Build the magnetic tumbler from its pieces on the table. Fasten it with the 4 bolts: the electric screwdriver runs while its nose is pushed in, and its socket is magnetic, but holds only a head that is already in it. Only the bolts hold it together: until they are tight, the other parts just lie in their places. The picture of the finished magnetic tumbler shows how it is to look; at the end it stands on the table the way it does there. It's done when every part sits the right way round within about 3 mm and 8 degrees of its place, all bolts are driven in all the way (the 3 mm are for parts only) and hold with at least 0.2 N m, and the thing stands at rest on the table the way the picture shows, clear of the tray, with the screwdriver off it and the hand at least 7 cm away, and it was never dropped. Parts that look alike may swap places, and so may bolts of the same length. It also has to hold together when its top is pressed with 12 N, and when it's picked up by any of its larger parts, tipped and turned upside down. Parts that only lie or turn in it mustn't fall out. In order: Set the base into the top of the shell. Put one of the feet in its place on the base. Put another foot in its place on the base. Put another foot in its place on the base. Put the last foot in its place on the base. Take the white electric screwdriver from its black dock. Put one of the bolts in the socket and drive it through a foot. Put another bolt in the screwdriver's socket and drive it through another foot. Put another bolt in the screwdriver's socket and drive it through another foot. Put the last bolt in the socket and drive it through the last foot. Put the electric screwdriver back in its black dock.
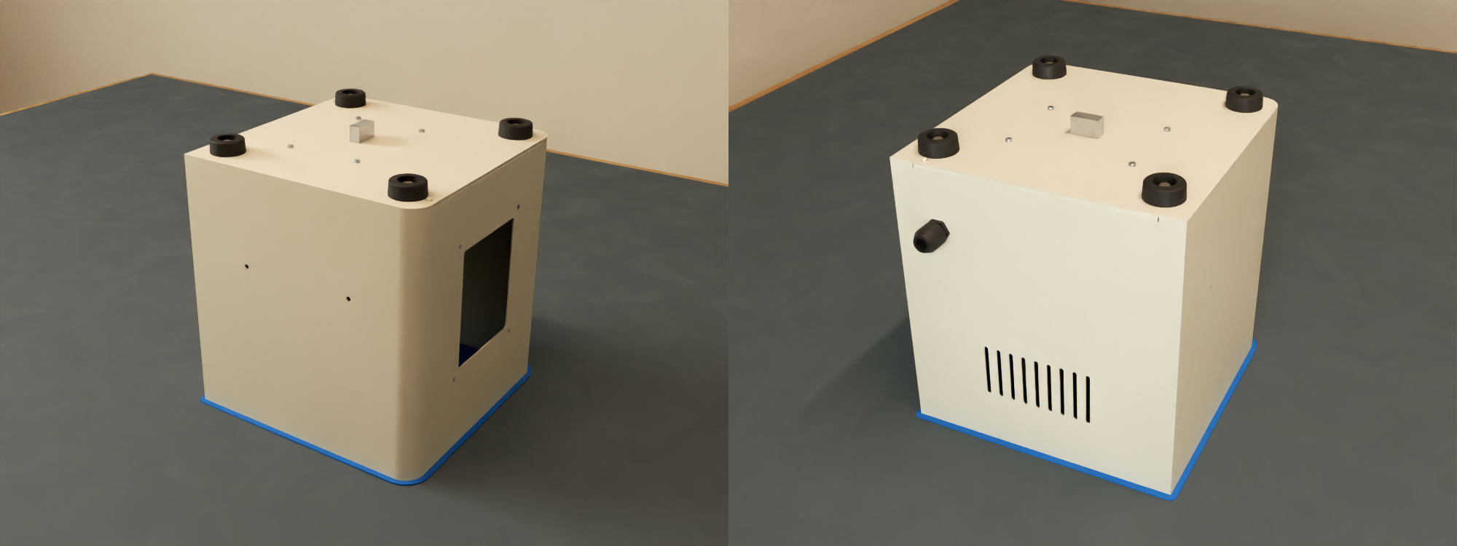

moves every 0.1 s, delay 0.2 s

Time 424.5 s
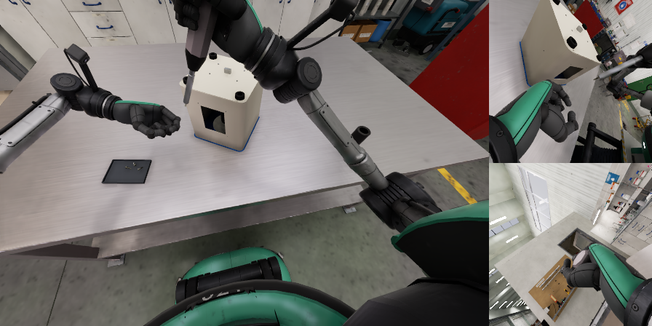C557 R482502319417466456465469589000t535560605i519536572m506536572r491532570l478530568e594570285 L463570315576526440449465421004t518467606i518439608m506456574r490459565l479462559e390558244

R532474535498502491500 L536462513504476507500e490478500
R530478539499502491500m500505479e513468508 L534466523505476507500
R527483541499501491500 L532470530505476507500
R521490544499501491500 L529474536505476507500
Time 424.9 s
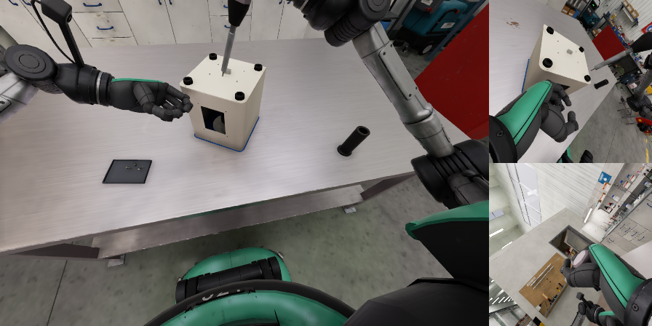C557 R496491335412476458463476590000t535560605i520536572m506536572r491532570l478530568e603554289 L478555322588538470483467407004t518467606i518439608m506456574r490460566l479462559e386549244

R515498548499501490500 L525478541505475507500
R505510546499502491500 L520484546505476507500
R496521541499502492500e484493514 L517489548505477507500
R490527530498501493500 L514496542504480506500
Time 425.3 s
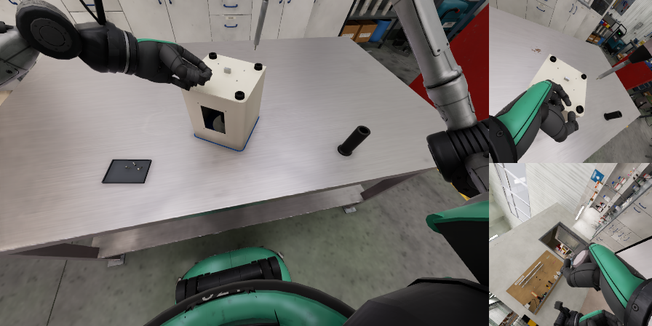C557 R502491355409487460462483591000t535560605i520536572m505536572r491532570l478530568e598548295 L489546340588548503518473405004t518467606i518439608m506456574r490460566l479462559e392541258

R491526517499501494500 L510500534503484505500
R494521506500501496500 L506504523502489504500
R497512501500501497500 L502504513501494503500
R499505499 L500505507
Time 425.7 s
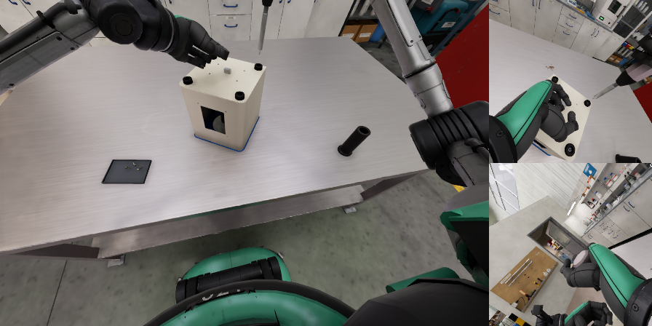C557 R499501364408493460461487591000t535560605i520536572m505536572r491532570l478530568e593549298 L493545355582553523539479411004t518467606i518439608m506456574r490460566l479462559e402539268

R499502498
R500501498 L500502501500499500500
R500500499r499507477
hold
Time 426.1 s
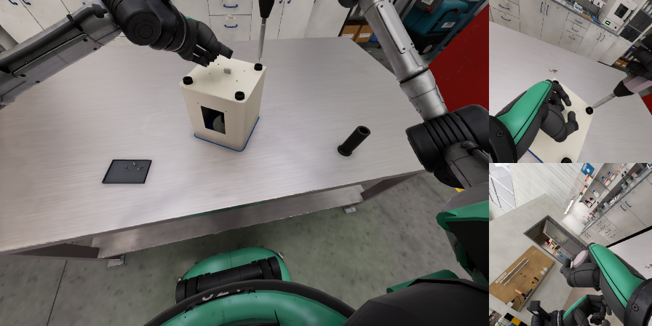C557 R498504364408494461462488592000t535560605i520536572m505536572r491532570l478530568e594550297 L494547358580554526543480412004t518467606i518439608m506456574r490460566l479462559e403540269

hold
hold
hold
hold
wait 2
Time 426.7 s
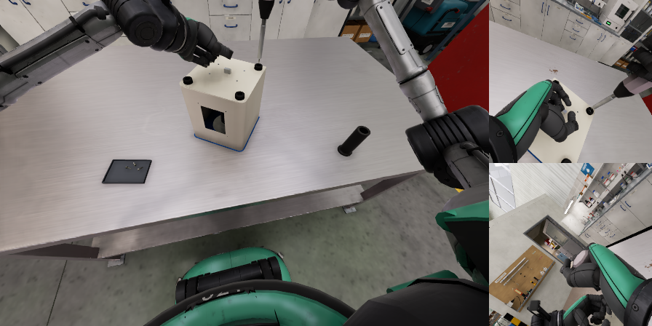C557 R498504364408494461462488592000t535560605i520536572m505536572r491532570l478530568e594550297 L494547358580554527543480412004t518467606i518439608m506456574r490460566l479462559e403540269

hold
Rr500507477
hold
hold
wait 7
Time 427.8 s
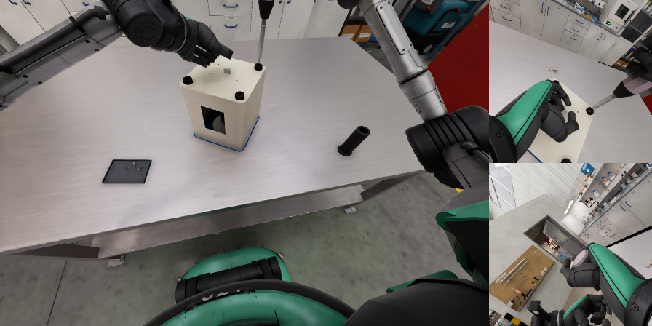C557 R498504364408494461462488592000t535560605i520536572m505536572r491532570l478530568e594550297 L494547358580554527543480412004t518467606i518439608m506456574r490460566l479462559e403540269

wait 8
Rr499507477
hold
hold
hold
hold
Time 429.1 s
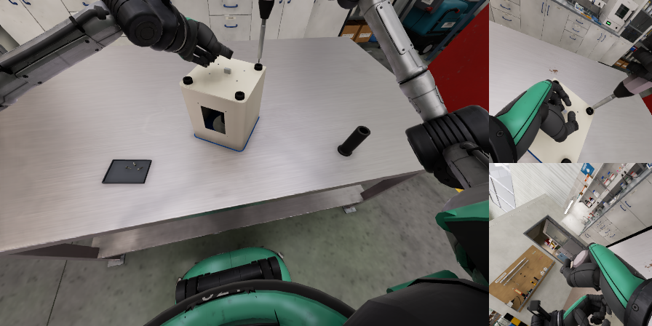C557 R498504364408494461462488592000t535560605i520536572m505536572r491532570l478530568e594550297 L494547358580554527543480412004t518467606i518439608m506456574r490460566l479462559e403540269

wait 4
Rr500507477
Ri502507481
hold
hold
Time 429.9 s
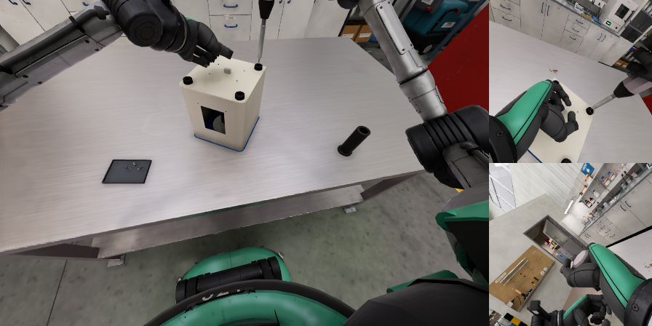C557 R498504364408494461462488592000t535560605i520536572m505536572r491532570l478530568e594550297 L494547358580554527543480412004t518467606i518439608m506456574r490460566l479462559e403540269

Ri501507481
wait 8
Rr499507477
Ri500507481
hold
Rt500512493
hold
Ri501507481
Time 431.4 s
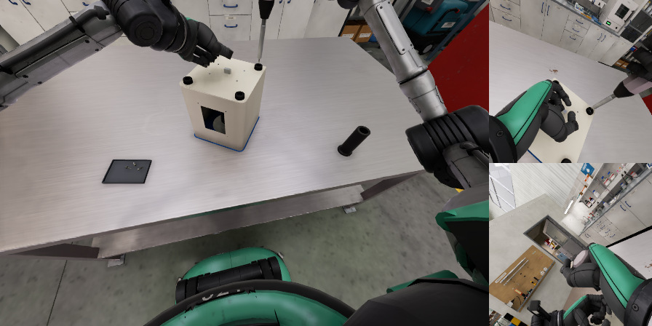C557 R498504364408494461462488592000t536560605i520536572m505536572r491532570l478530568e594550297 L494547358580554527543480412004t518467606i518439608m506456574r490460566l479462559e403540269

hold
hold
Rt499512492
hold
hold
Rr500507477
hold
Rt498511493
hold
hold
Rt499511494
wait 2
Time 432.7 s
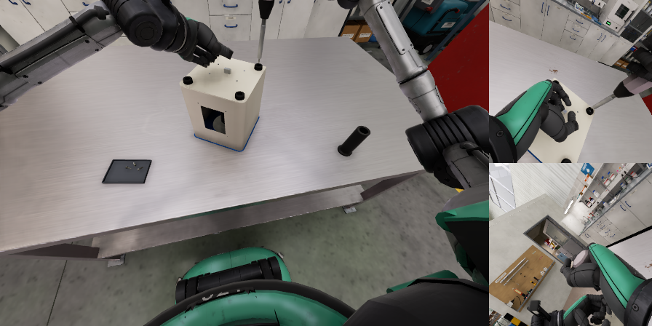C557 R498504364408494461462488592000t535561604i520536572m505536572r491532570l478530568e594550297 L494547358580554527543480412004t518467606i518439608m506456574r490460566l479462559e403540269

hold
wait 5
R501498498
R501499497r499507477
R500500496
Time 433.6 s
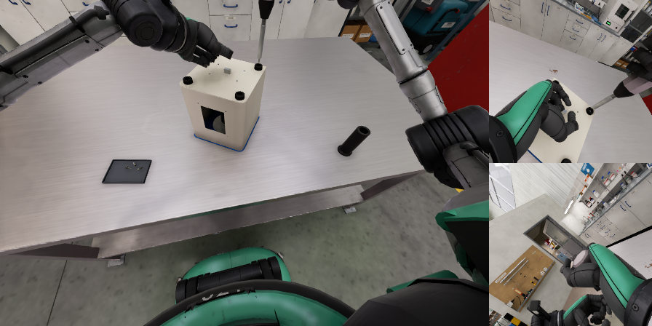C557 R498504364408494461462488592000t535561605i520536572m505536572r491532570l478530568e594550297 L494547358580554527543480412004t518467606i518439608m506456574r490460566l479462559e403540269

R500501497
R500500498
hold
hold
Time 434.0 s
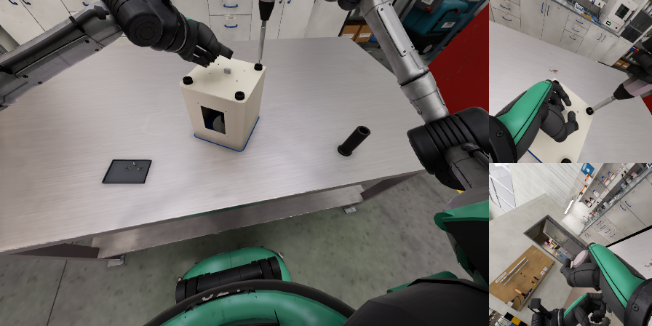C557 R499505363408494461462488592000t535561605i520536572m505536572r491532570l478530568e595550297 L494547358580554527543480412004t518467606i518439608m506456574r490460566l479462559e403540269

hold
hold
hold
hold
Rr500507477
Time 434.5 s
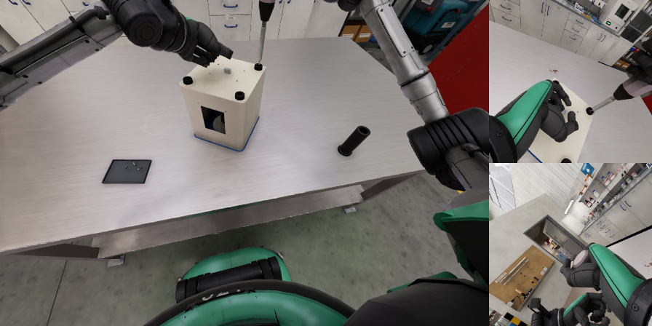C557 R499505363408494461462488592000t535561605i520536572m505536572r491532570l478530568e595550297 L494547358580554527543480412004t518467606i518439608m506456574r490460566l479462559e403540269

hold
hold
hold
hold
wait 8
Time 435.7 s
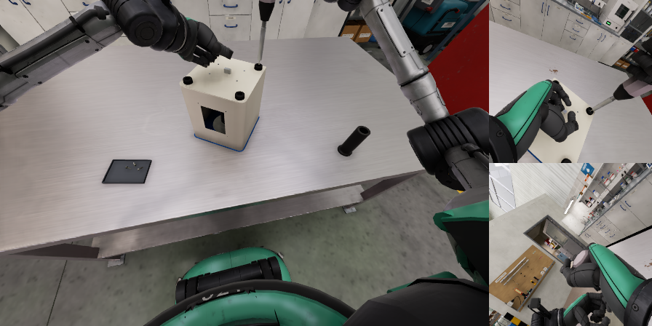C557 R499505363408494461462488592000t535561605i520536572m505536572r491532570l478530568e595550297 L494547358580554527543480412004t518467606i518439608m506456574r490460566l479462559e403540269

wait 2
Rr499507477
hold
R500500499
hold
R500500500
R500501500
hold
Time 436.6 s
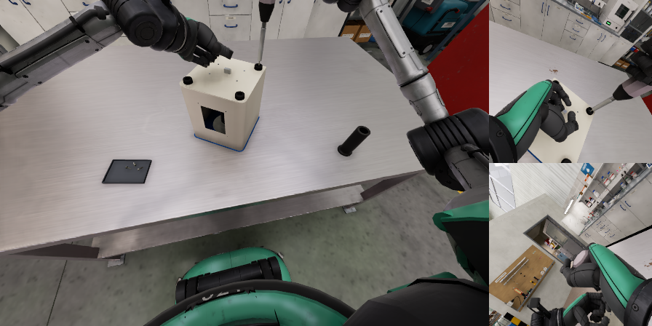C557 R499506363408494461462488592000t535561605i520536572m505536572r491532570l478530568e595550297 L494547358580554527543480412004t518467606i518439608m506456574r490460566l479462559e403540269

R500500499
R500500499
hold
R500500499r500507477
